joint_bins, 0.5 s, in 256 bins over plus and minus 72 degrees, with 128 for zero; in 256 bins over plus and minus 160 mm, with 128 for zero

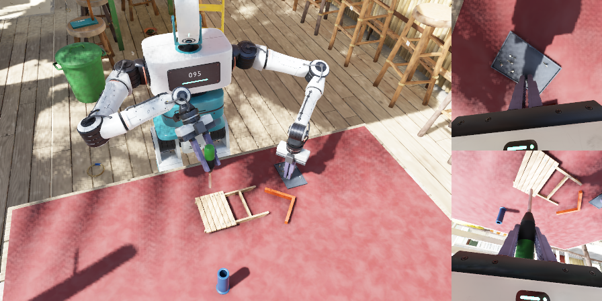R joints 87 31 -76 128 57 -91 73, 465 -31 289, 60 22 -77, -34 94 0, 35. L joints 65 67 -89 108 73 -72 -4, 397 336 24, 0 0 -100, 73 68 0, 6. Torso joints 374. Base. Camera 1231 -249 1186, -66 23 -72, 32 95 1

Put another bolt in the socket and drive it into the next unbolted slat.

129 128 129 128 129 128 128 0 128 128 129 129 128 127 195 12 126 128 128 128
